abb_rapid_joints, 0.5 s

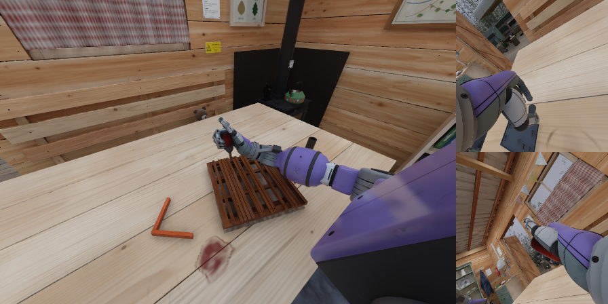R joints 43 60 -26 89 8 51 122, 511 -238 236, 7 100 5, 85 -8 51, 0, tips 67 95 79, 21 43 82, 4 38 76, -12 36 69. L joints 97 74 -80 130 40 -82 85, 463 301 121, 0 3 -100, -90 -43 -1, 3, tips 18 -34 106, 18 -60 108, 6 -44 74, -10 -40 66. Torso joints 385. Base. Head -36 39. Camera 170 -51 515, 63 -46 -63, -59 -81 0
T_ROB_R: MoveAbsJ [42.5,59.9,-26.3,88.7,8.1,51.0,121.9], vmax, fine, tool0;
T_ROB_R: g_MoveTo 0.0;
T_ROB_R: Set_thumb [67.3,94.5,78.6];
T_ROB_R: Set_index [21.2,42.7,81.9];
T_ROB_R: Set_middle [4.5,38.4,75.9];
T_ROB_R: Set_ring [-11.5,35.7,69.2];
T_ROB_L: MoveAbsJ [96.5,74.4,-79.8,130.5,39.7,-81.7,85.4], vmax, fine, tool0;
T_ROB_L: g_MoveTo 2.8;
T_ROB_L: Set_thumb [17.8,-34.1,106.3];
T_ROB_L: Set_index [18.0,-60.2,107.8];
T_ROB_L: Set_middle [6.2,-43.6,73.8];
T_ROB_L: Set_ring [-10.1,-40.5,66.0];
Set_torso [384.5];
Set_base [0.0,0.0,0.0];
Set_head [-36.2,38.7];

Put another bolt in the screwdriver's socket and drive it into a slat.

T_ROB_R: MoveAbsJ [36.0,60.2,-26.5,106.0,-2.2,45.2,103.2], vmax, fine, tool0;
T_ROB_R: Set_thumb [63.6,96.2,79.4];
T_ROB_R: Set_index [21.4,41.9,75.2];
T_ROB_R: Set_middle [5.5,39.5,68.7];
T_ROB_R: Set_ring [-11.4,37.5,62.3];
T_ROB_L: MoveAbsJ [97.5,72.2,-81.9,125.0,42.6,-103.0,115.6], vmax, fine, tool0;
T_ROB_L: g_MoveTo 1.3;
T_ROB_L: Set_thumb [17.8,-34.9,106.3];
T_ROB_L: Set_index [18.2,-58.7,107.7];
T_ROB_L: Set_middle [6.2,-43.6,74.6];
T_ROB_L: Set_ring [-10.1,-40.5,65.9];
Set_torso [380.1];
Set_base [-0.1,0.0,0.0];
